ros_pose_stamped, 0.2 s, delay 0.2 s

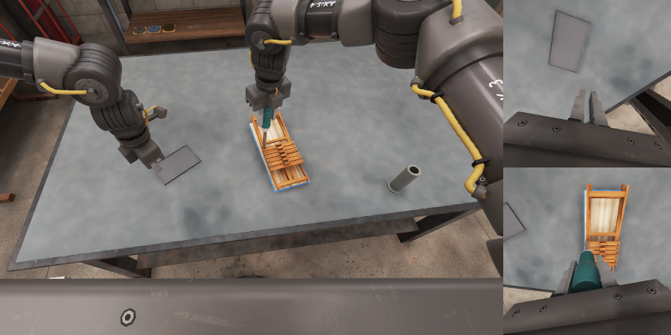R 605 -44 189, 2 0 -100, 50 -87 1, 34. L 460 262 153, 0 0 -100, -70 -71 0, 9. Base. Head 0 58. Camera 118 0 695, 53 0 -85, 0 -100 0
right_pose: {position: {x: 0.6052, y: -0.0436, z: 0.1888}, orientation: {x: 0.966, y: 0.260, z: 0.009, w: 0.002}}
right_gripper: {position: 0.0340}
left_pose: {position: {x: 0.4603, y: 0.2624, z: 0.1532}, orientation: {x: 0.925, y: -0.380, z: 0.001, w: 0.002}}
left_gripper: {position: 0.0094}
base: {forward: 0.0000, left: 0.0000, turn_left: 0.000}
head: {pan: -0.002, tilt: 1.012}

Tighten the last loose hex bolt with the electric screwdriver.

right_pose: {position: {x: 0.6054, y: -0.0445, z: 0.1826}, orientation: {x: 0.966, y: 0.260, z: 0.008, w: 0.001}}
right_gripper: {position: 0.0000}
left_pose: {position: {x: 0.4605, y: 0.2624, z: 0.1531}, orientation: {x: 0.925, y: -0.380, z: 0.000, w: 0.002}}
left_gripper: {position: 0.0097}
base: {forward: 0.0000, left: 0.0001, turn_left: 0.000}
